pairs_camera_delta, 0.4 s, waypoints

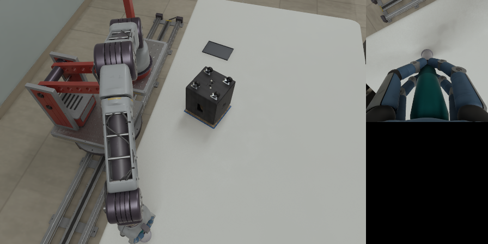R -136 330 830, -1 54 84, 59 -68 44, 1, tips 19 -7 143, 18 10 144, -18 14 145, -18 -13 145. Base. Camera 1001, 0 -54 -84

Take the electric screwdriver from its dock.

position x=+0 y=-10 z=-17 rotation rx=+0.0 ry=+0.2 rz=+0.2 grip=-1 thumb thumb_x=-1 thumb_y=+10 thumb_z=-6 index index_x=+0 index_y=-21 index_z=-12 middle middle_x=+0 middle_y=-25 middle_z=-13 ring ring_x=+0 ring_y=+25 ring_z=-13 | base forward=+0 left=+0 turn_left=+0.0
